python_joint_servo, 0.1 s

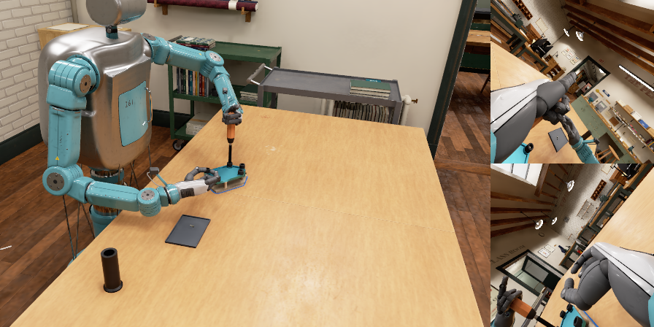R joints 0 16 -4 97 124 -38 -10, 472 -140 140, 18 96 19, 98 -18 1, 5, tips 18 33 106, 18 61 108, 6 43 74. L joints 75 49 -100 100 31 37 125, 442 37 244, -43 -90 10, -90 43 -5, 0, tips 64 -95 80, 23 -37 61, 5 -35 58. Torso joints 280. Base. Camera 862 -1297 783, -21 87 -45, 97 25 4
right.servo_j([0.002, 0.283, -0.062, 1.690, 2.164, -0.672, -0.174])
right.gripper.move(0.005)
right.move_thumb(0.018, 0.033, 0.106)
right.move_index(0.018, 0.061, 0.108)
right.move_middle(0.006, 0.043, 0.074)
left.servo_j([1.313, 0.854, -1.748, 1.739, 0.537, 0.643, 2.190])
left.gripper.move(0.000)
left.move_thumb(0.064, -0.095, 0.080)
left.move_index(0.023, -0.037, 0.061)
left.move_middle(0.005, -0.035, 0.058)
torso.move(0.280)
base.move(0.000, 0.000, 0.000)

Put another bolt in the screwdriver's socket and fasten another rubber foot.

right.servo_j([0.003, 0.284, -0.063, 1.690, 2.164, -0.671, -0.173])
right.move_thumb(0.018, 0.032, 0.107)
right.move_index(0.018, 0.062, 0.108)
right.move_middle(0.006, 0.044, 0.074)
left.servo_j([1.301, 0.848, -1.748, 1.726, 0.542, 0.655, 2.190])
left.move_thumb(0.064, -0.096, 0.080)
left.move_index(0.022, -0.040, 0.059)
left.move_middle(0.005, -0.039, 0.054)
